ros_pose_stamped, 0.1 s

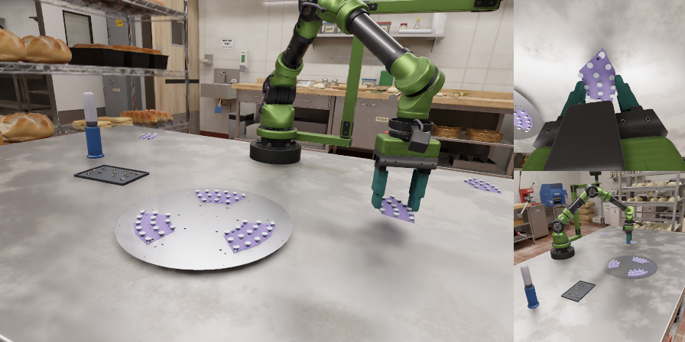R 345 361 49, 0 1 -100, -30 95 1, 56. Camera 933 319 263, -88 -36 -30, -39 92 5
pose: {position: {x: 0.3452, y: 0.3608, z: 0.0485}, orientation: {x: 0.152, y: -0.988, z: -0.003, w: 0.000}}
gripper: {position: 0.0560}

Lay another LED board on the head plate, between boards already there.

pose: {position: {x: 0.3806, y: 0.3218, z: 0.0515}, orientation: {x: 0.039, y: -0.999, z: -0.003, w: 0.004}}
gripper: {position: 0.0541}
